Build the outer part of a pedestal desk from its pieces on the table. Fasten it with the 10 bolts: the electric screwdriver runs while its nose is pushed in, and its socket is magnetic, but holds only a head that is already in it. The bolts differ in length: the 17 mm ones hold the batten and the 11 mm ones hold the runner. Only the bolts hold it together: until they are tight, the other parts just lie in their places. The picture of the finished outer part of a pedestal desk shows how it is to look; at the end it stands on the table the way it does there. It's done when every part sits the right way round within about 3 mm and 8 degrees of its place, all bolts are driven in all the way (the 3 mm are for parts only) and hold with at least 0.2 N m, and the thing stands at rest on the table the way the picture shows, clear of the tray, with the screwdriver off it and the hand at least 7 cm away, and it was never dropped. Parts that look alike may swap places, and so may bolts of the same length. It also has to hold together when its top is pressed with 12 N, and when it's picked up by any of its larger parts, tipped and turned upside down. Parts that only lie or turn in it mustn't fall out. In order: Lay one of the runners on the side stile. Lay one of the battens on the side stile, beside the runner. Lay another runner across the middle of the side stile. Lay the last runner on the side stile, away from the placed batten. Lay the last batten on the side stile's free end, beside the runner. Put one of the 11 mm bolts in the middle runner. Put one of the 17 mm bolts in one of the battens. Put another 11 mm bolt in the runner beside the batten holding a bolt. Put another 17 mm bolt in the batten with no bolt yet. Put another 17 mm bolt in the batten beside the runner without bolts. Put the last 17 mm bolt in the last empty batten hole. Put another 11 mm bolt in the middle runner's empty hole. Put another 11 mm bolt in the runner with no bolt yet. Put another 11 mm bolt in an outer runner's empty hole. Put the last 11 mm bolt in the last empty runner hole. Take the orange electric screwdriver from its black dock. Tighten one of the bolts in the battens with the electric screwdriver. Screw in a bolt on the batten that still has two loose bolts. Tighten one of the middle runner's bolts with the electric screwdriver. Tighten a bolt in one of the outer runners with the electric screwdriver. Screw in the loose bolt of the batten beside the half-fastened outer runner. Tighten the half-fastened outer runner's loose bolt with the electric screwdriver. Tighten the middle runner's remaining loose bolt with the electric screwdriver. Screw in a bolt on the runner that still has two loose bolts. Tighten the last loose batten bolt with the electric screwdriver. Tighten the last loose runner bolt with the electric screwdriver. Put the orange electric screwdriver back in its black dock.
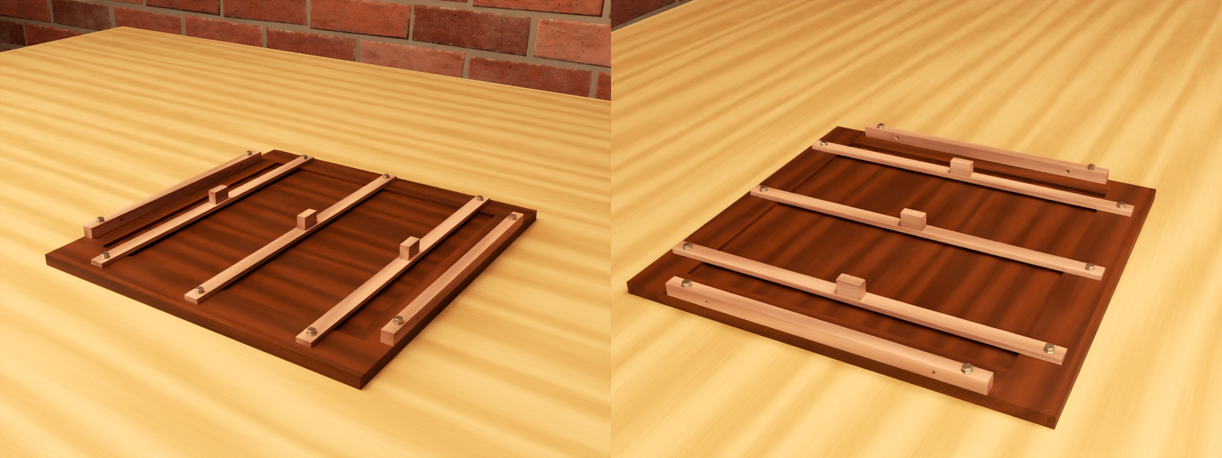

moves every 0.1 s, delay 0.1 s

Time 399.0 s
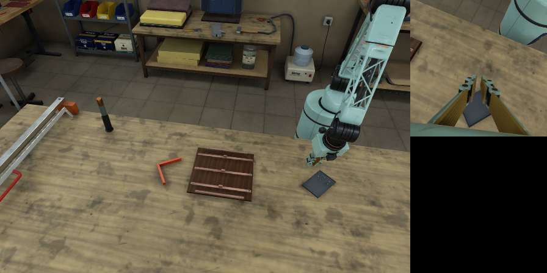C545 R636762467499595532600499509014e663579491

B519513502
B512508502
hold
hold
hold
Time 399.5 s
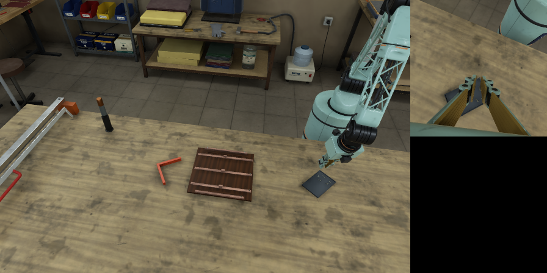C545 R646762465498595532600499509014e670579489

hold
hold
hold
hold
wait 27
R500500499502499500500
